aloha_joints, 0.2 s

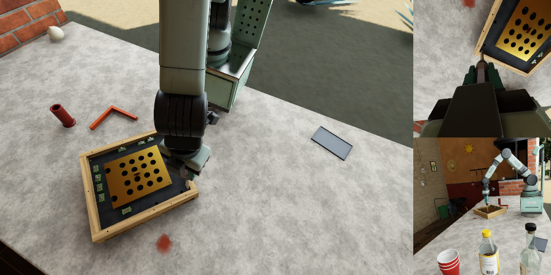R joints -16 36 5 106 -5 38 25, 447 128 199, 0 0 -100, -3 -100 0, 29. Camera 604 231 644, -51 -19 -84, -44 89 6
[-0.273, 0.626, 0.088, 1.854, -0.079, 0.663, 0.438, 0.31]

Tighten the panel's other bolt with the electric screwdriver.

[-0.276, 0.634, 0.085, 1.854, -0.082, 0.656, 0.441, 0.00]
